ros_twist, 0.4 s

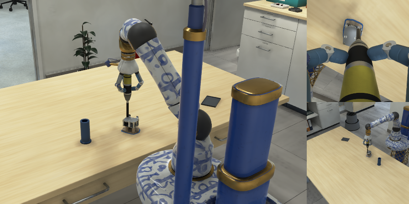R 541 -62 190, 2 -1 -100, 16 -99 2, 29, tips 0 -23 132, 24 9 132, -15 13 131. Base. Camera -744 821 884, 70 -56 -43, -61 -79 3

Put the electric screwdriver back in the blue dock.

twist: {linear: {x: -0.040, y: 0.036, z: -0.006}, angular: {x: -0.27, y: -0.29, z: 0.00}}
gripper: {position: 0.014}
thumb: {thumb_x: 0.000, thumb_y: 0.000, thumb_z: 0.000}
index: {index_x: 0.000, index_y: 0.000, index_z: 0.000}
middle: {middle_x: 0.000, middle_y: 0.000, middle_z: 0.000}
cmd_vel: {linear: {x: 0.000, y: 0.000}, angular: {z: 0.000}}
